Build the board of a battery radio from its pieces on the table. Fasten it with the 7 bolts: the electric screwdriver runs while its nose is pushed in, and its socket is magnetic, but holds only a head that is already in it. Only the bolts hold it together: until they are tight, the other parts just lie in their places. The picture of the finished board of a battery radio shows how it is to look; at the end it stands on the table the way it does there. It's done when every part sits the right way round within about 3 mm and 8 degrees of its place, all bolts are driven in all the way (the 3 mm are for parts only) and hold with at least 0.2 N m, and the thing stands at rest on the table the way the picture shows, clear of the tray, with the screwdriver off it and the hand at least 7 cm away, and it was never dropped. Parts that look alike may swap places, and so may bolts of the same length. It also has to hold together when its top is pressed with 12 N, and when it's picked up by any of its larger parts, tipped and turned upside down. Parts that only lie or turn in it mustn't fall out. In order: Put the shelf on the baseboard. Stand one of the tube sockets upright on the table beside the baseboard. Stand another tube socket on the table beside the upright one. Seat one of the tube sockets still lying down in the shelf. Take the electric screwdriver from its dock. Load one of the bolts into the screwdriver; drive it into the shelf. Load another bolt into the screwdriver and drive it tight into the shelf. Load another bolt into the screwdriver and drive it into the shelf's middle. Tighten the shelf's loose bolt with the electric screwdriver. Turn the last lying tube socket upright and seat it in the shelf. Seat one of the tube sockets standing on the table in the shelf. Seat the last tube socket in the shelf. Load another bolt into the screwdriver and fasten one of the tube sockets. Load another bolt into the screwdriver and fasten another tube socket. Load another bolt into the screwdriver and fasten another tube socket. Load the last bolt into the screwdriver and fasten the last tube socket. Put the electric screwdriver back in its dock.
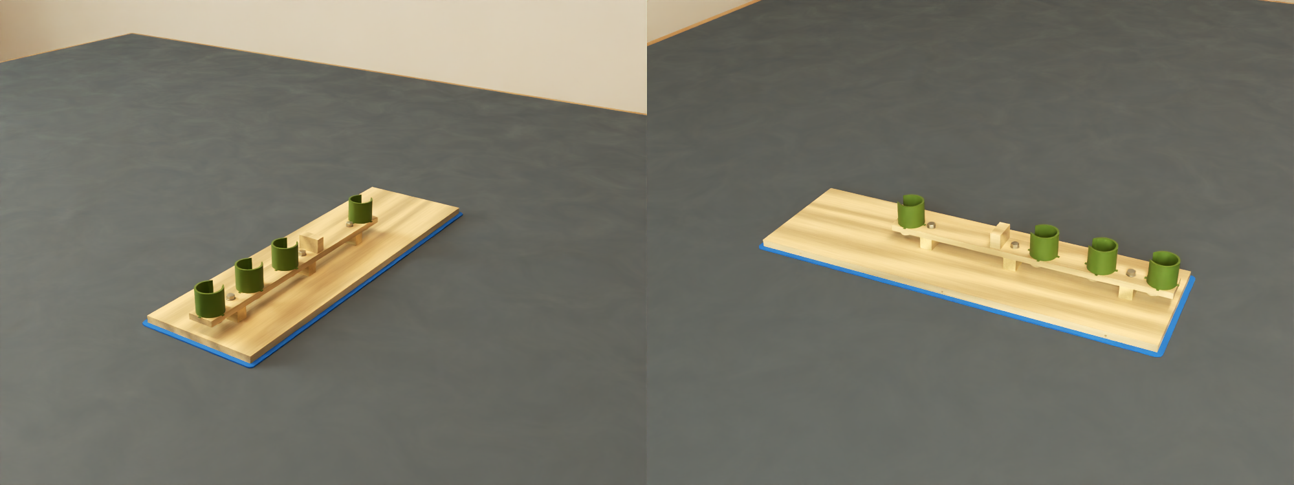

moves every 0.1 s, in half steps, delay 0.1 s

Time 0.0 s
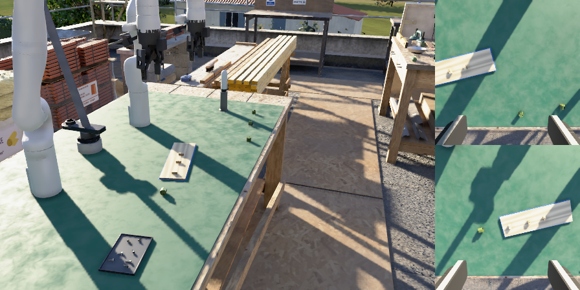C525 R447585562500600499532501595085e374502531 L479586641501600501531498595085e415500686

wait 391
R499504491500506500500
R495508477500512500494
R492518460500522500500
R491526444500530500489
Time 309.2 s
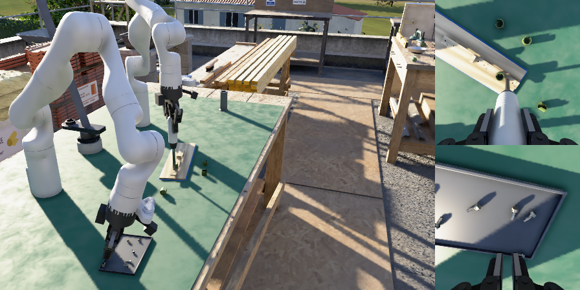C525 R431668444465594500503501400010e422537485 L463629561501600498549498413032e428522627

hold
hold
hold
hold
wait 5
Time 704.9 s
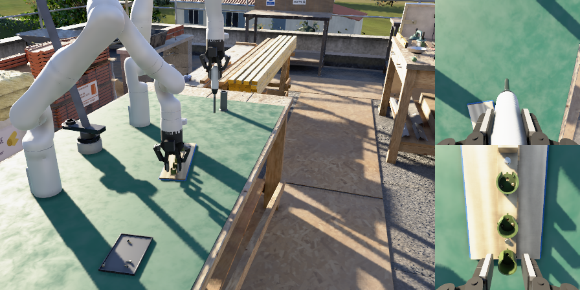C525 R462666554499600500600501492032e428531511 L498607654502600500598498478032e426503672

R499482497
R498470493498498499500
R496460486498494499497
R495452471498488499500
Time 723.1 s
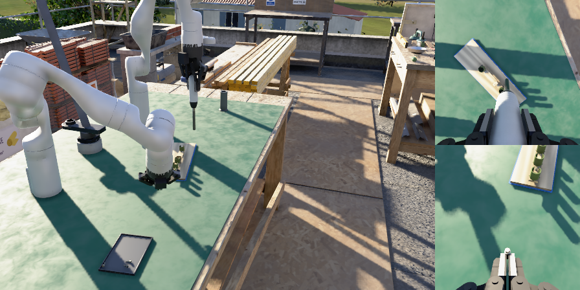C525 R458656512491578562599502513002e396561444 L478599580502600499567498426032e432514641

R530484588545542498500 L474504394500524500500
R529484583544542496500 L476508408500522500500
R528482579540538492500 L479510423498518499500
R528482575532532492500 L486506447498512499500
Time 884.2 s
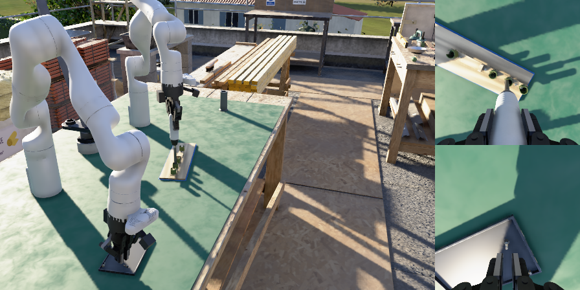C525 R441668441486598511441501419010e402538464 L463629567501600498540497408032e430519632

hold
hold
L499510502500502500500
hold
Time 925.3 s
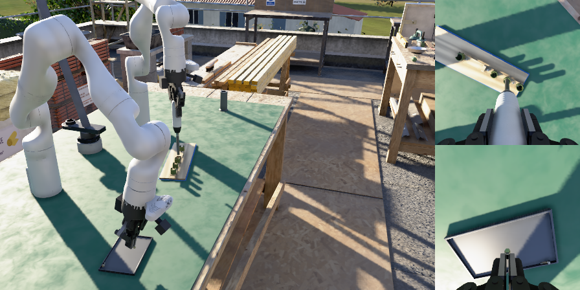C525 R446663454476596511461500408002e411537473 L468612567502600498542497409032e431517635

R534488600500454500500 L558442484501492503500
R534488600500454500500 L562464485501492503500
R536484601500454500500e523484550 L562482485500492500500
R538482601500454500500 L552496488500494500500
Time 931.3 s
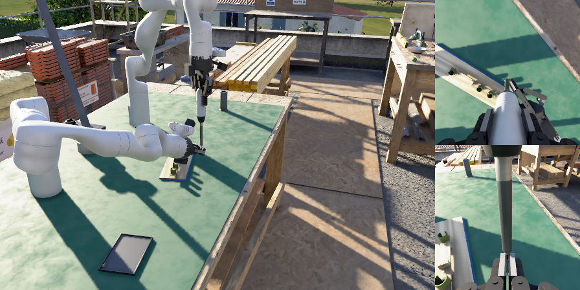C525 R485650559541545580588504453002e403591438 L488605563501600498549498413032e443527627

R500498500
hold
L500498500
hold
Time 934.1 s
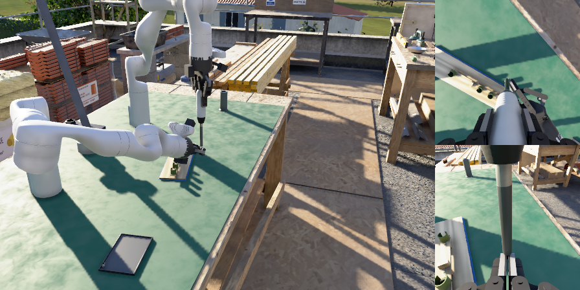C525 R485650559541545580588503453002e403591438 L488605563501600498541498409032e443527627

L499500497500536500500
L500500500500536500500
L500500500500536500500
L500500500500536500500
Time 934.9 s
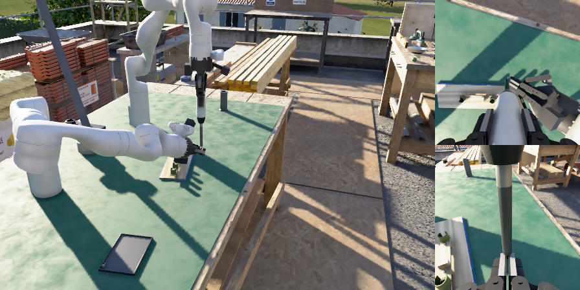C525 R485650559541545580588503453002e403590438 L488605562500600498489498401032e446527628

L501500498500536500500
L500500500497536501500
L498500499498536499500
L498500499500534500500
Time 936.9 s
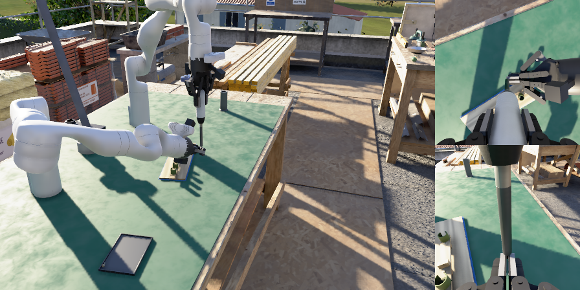C525 R485650559541545580588503453002e403590438 L488605561500600499439499421032e448527630

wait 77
R500500500500500500514
R500500500500500500504
hold
L501498498498500499500
hold
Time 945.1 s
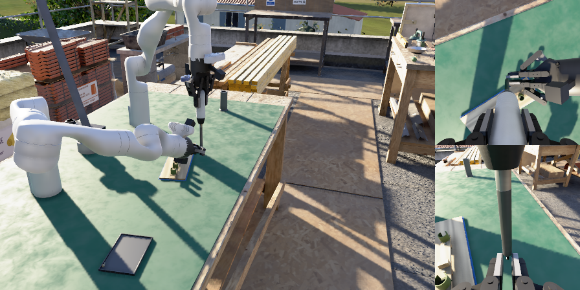C525 R485650559541545580588503453010e403590438 L488606561499600499439499421032e448527630

R497500495
R493502489
R487502477 L499494502
R481500468 L499490504
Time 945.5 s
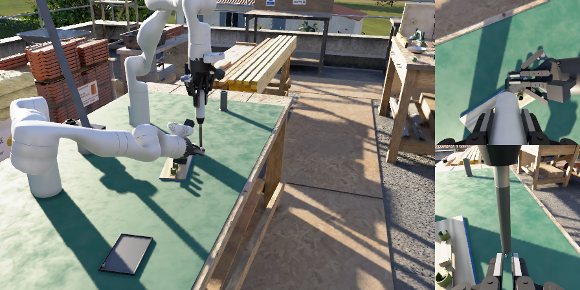C525 R484650556541545580588503453010e400591437 L488605561499600499439498421032e448527630

R476498452497504501500 L488488511
R469498441494508504500 L473494518
R466496425489514507500 L454506529
R463496416484518511500 L440518541
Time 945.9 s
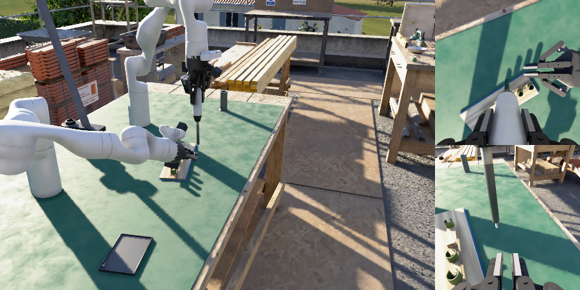C525 R478649544544549575585504447010e388585433 L482605565499600498439498421032e444522635

R459498408480522515500 L432528547
R456500403478524516500 L428534546499500502500
R454502403477526518500 L441536539
R454502403479528518500 L458538532
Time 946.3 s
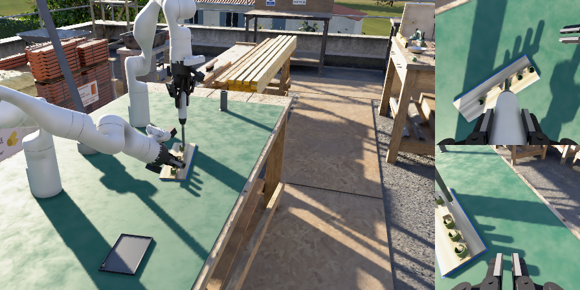C525 R468649524550565558574503433010e372559438 L468613574499600498439498421032e436513644

R453502402480528521500 L474536521
R453502402480526521500e450408555 L484532509
R454502404480526521500 L495522503
R452504404482526523500 L500516500
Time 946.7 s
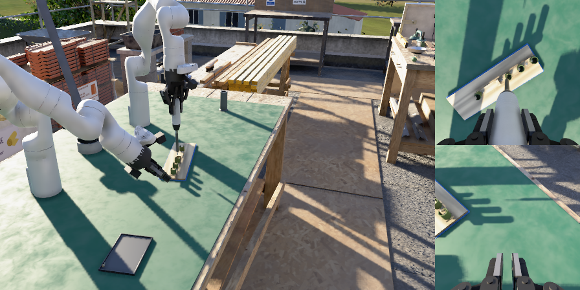C525 R458649503549579538558503419010e360539449 L465620577499600498439498421032e435513645

R450504403484526524500
R451502401485526525503
R455500401487526525500
R459498402487528525500 L500498500
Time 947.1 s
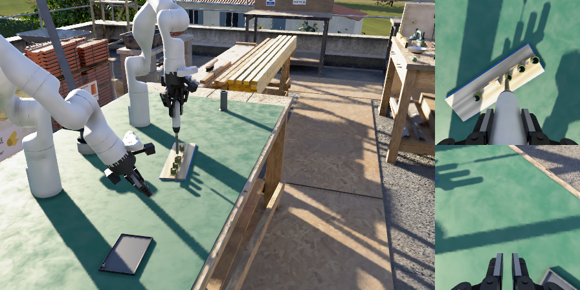C525 R448650482540590520541503409013e356527461 L465621577499600498439498421032e435513645

R459500402489528528496
R458502406491526528500
R458510406491526528500e527490513
R456518410493526527500
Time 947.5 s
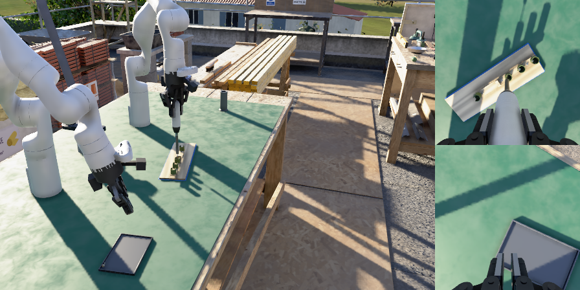C525 R438650462524597507521502402009e360522467 L465621577499600498439498421032e435513645

R457530414495526528500
R460540419495526528500
R468550432496522524500
R474556445497518520500
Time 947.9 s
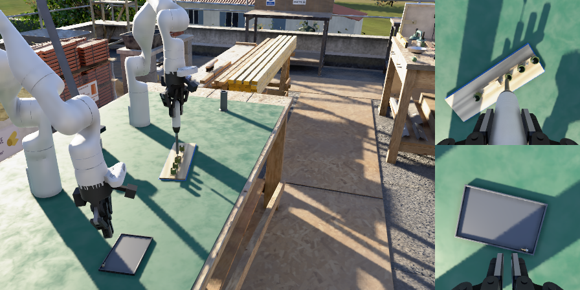C525 R429657445507600502502502400009e368526463 L465621577499600498439498421032e435513645

R482554465499510515500
R492544480499506508500
R499532491
R501522498
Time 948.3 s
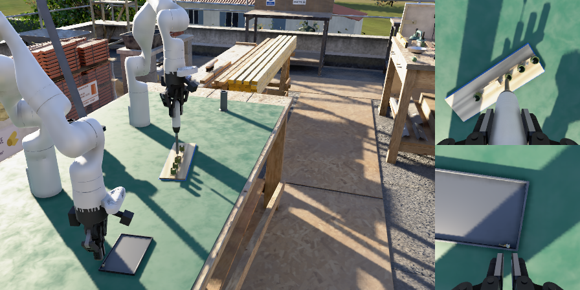C525 R427666439500600502496502400009e374532458 L465621577499600498439498421032e435513645

hold
R501504503
hold
hold
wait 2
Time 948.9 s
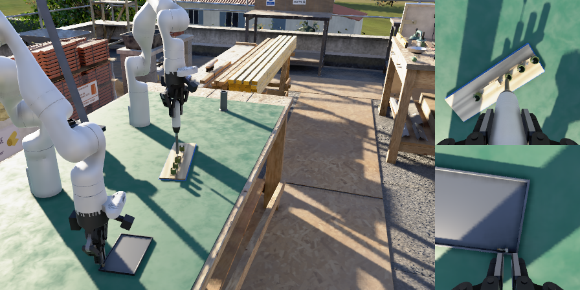C525 R427668439500600501496501400009e375532458 L465621577499600498439498421032e435513645

hold
hold
hold
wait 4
R500500500499500502500
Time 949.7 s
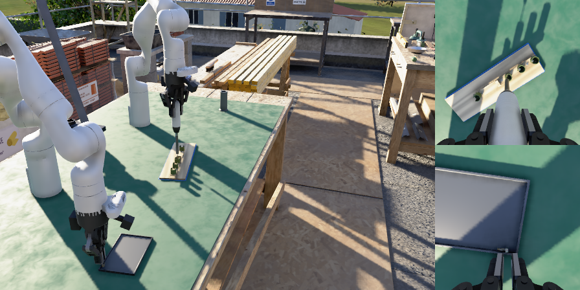C525 R427668439500600501496501400009e375532458 L465621577499600498439498421032e435513645

hold
hold
hold
hold
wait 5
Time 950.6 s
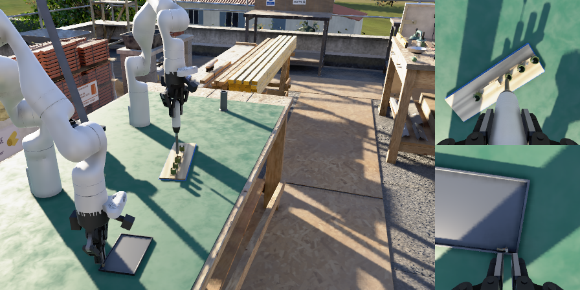C525 R427668439499600501496501400009e376532458 L465621577499600498439498421032e435513645

hold
hold
hold
hold
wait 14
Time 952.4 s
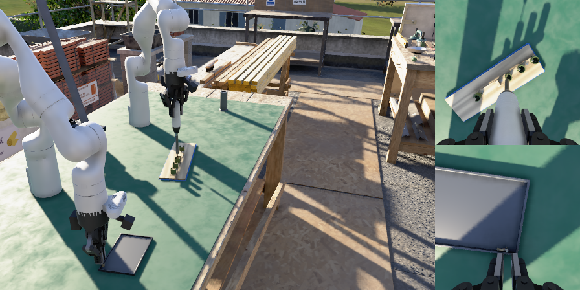C525 R427668439499600501496501400009e376532458 L465621577499600498439498421032e435513645

hold
hold
hold
hold
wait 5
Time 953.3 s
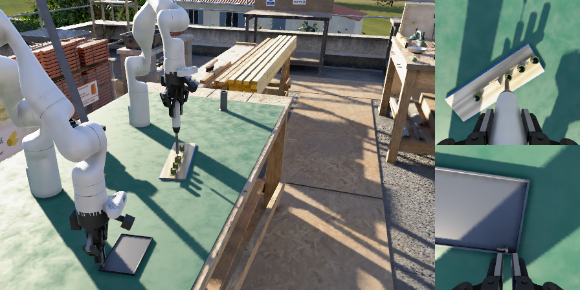C525 R427668439499600501496501400009e376532458 L465621577499600498439498421032e435513645

hold
hold
hold
hold
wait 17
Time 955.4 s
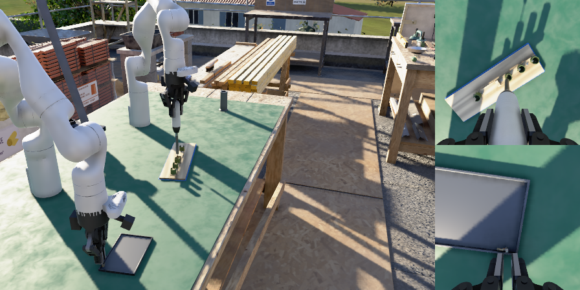C525 R427668439499600501496501400009e376532458 L465621577499600498439498421032e435513645

hold
hold
hold
hold
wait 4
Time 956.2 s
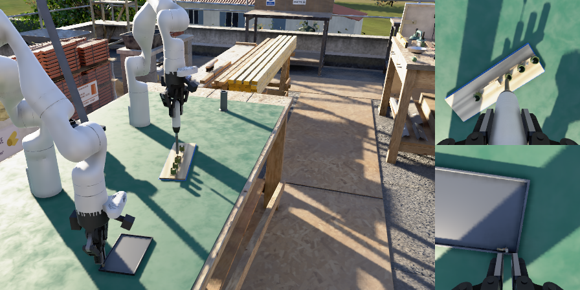C525 R427668439499600501496501400009e376532458 L465621577499600498439498421032e435513645

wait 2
L500502500
L500506500
L499508502
L500508500
L500508500
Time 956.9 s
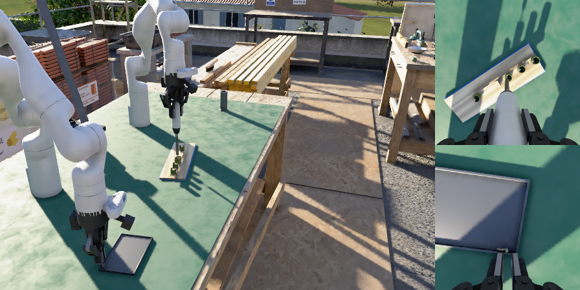C525 R427668439499600501496501400009e376532458 L465622577499600498439498421032e435513645

L500512500
L500512500
L500510500
hold
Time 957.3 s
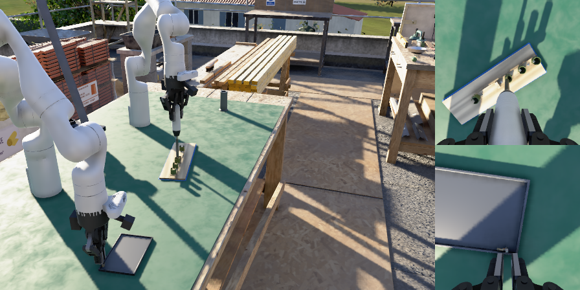C525 R427668439499600501496501400009e376532458 L465625577499600498439498421032e436514644

L500500500
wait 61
L498500499
hold
L497502501
L499504502
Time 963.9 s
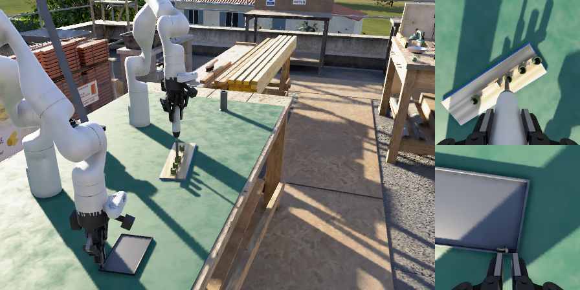C525 R427668439499600501496501400009e376532458 L465626577499600498439498421032e436514644

L500502500
hold
hold
hold
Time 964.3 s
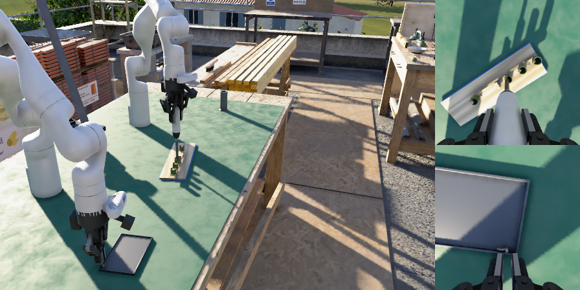C525 R427668439499600501496501400009e376532458 L465626577499600498439498421032e436514643

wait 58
L500502500
L500506500
L500510500
L500510500
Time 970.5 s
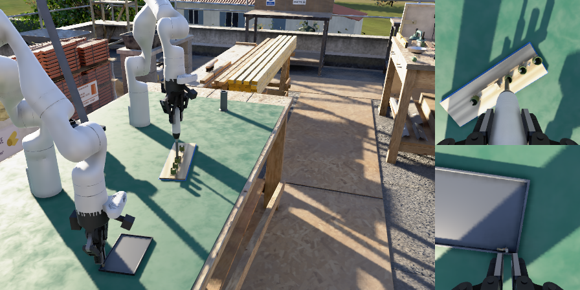C525 R427668439499600501496501400009e376532458 L465627577499600498439498421032e436514643

L500510500
L499510502
hold
hold
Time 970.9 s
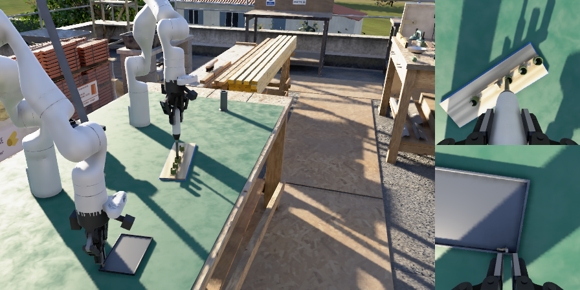C525 R427668439499600501496501400009e376532458 L465628577499600498439498421032e436514643

L500508500500502500500
hold
L500510500
hold
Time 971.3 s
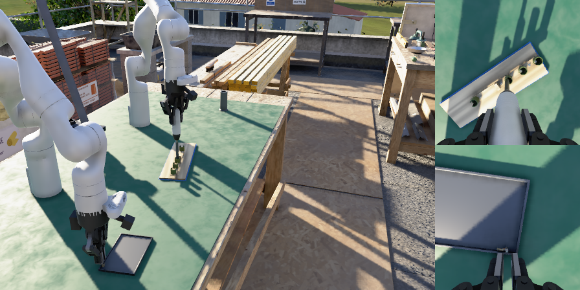C525 R427668439499600501496501400009e376532458 L465628577499600498438498421032e436515643

hold
hold
L499510502
hold
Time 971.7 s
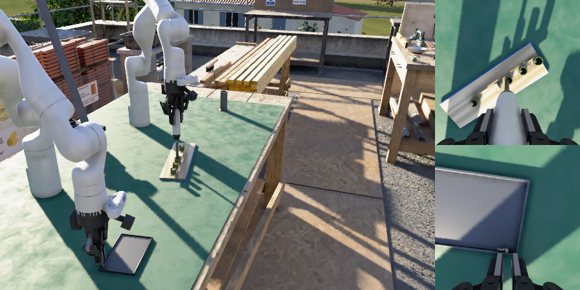C525 R427668439499600501496501400009e376532458 L465628577499600498438498421032e436515643

hold
hold
L500510500500502500500
hold
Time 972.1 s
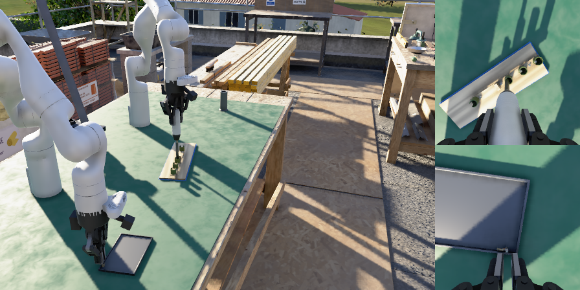C525 R427668439499600501496501400009e376532458 L465628577499600498438498422032e436514643

hold
hold
L499510502
hold
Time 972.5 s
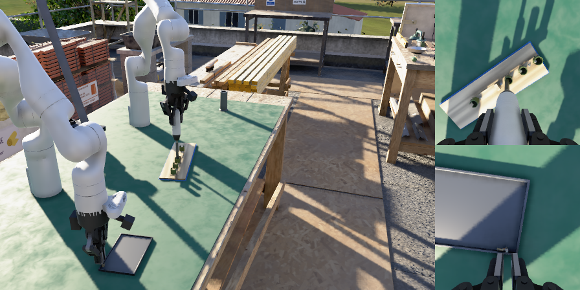C525 R427668439499600501496501400009e376532458 L465629577499600498438498422032e436515643

hold
hold
L500510500
hold
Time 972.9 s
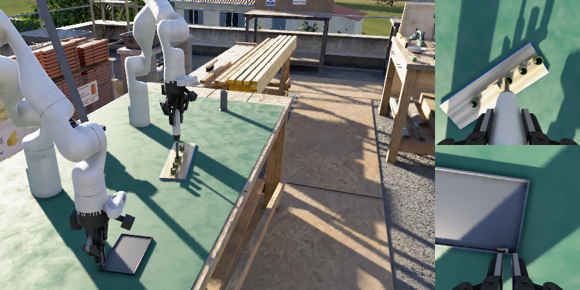C525 R427668439499600501496501400009e376532458 L465629577499600498438498422032e436515643

L500510500500502500500
hold
hold
hold
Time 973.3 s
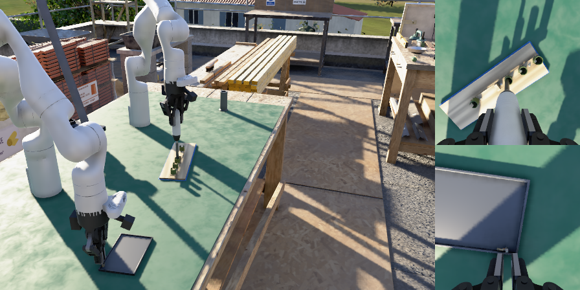C525 R427668439499600501496501400009e376532458 L465629577499600498437498422032e437515642

hold
L499510502
hold
hold
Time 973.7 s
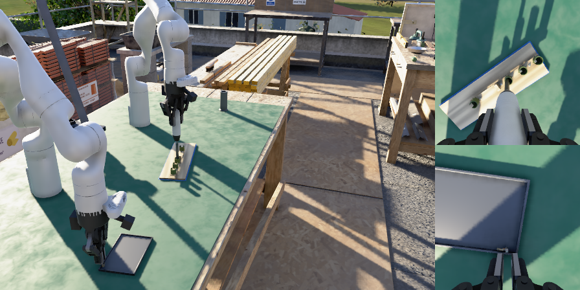C525 R427668439499600501496501400009e376532458 L465629577499600498437498422032e436515643

hold
L500510500
L500510500500502500500
L500498500500500500500
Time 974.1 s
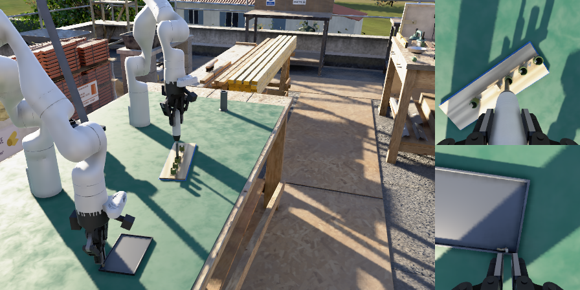C525 R427668439499600501496501400009e376532458 L465629577499600498437498422032e437515642

hold
hold
hold
hold
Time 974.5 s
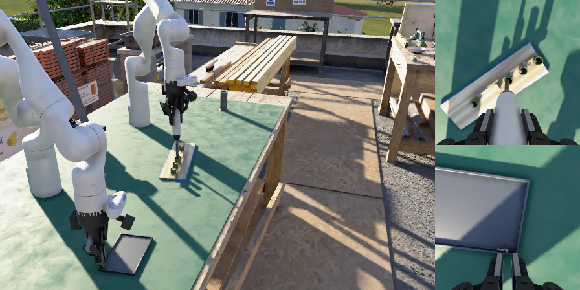C525 R427668439499600501496501400009e376532458 L465629577499600498437498422032e436515643

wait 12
L500504500500498500500
L500504500500492500500
L500504500500492500500
hold
hold
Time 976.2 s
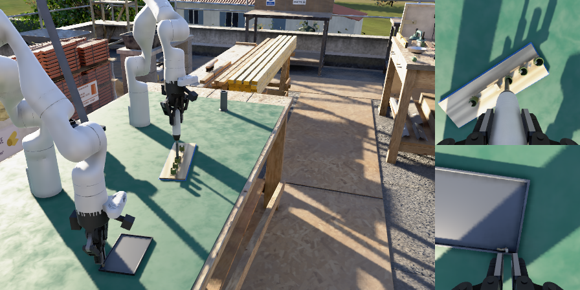C525 R427668439499600501496501400009e376532458 L465629577499600498440498420032e436515642

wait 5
L500502500
L500500500
L500498500
L499496502
L499494502
L500492500
L500488500
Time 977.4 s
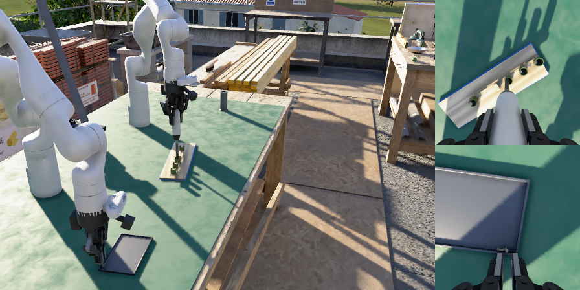C525 R427668439499600501496501400009e376532458 L465628577499600498440498420032e436514643

L500490500
hold
L500498500
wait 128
R498504499
R498506499500498500500
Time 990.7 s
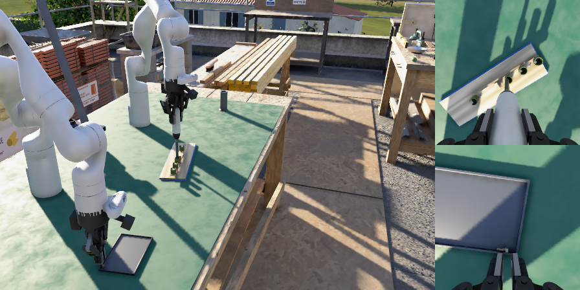C525 R427668439499600501496501400009e376532458 L465627577499600498440498420032e436514643

R497510501
R498510499
R500512500
R500512500
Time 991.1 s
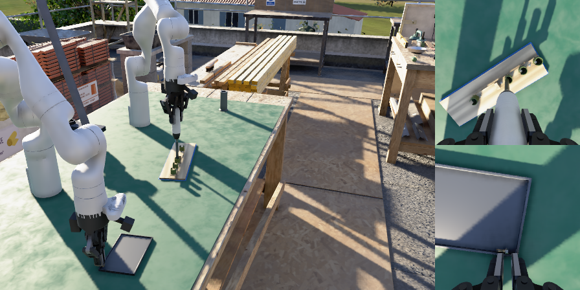C525 R426670439499600501497501400009e376533457 L465627577499600498440498420032e436514643

R502510501
R500508500
R502504501
R498500499
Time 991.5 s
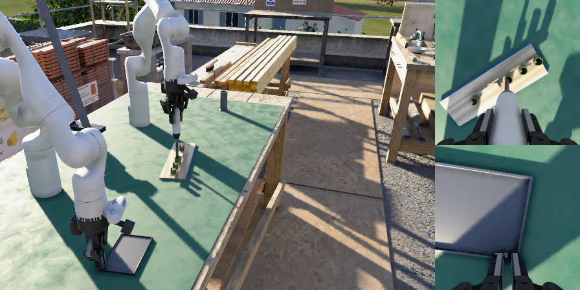C525 R427671439499600501497501400009e377534457 L465627577499600498440498420032e436514643

hold
hold
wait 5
R500500500500500500491
hold
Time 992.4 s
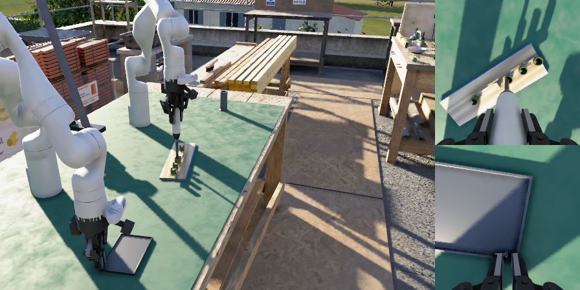C525 R426671439499600501497501400009e377534457 L465627577499600498440498420032e436514643

hold
hold
hold
hold
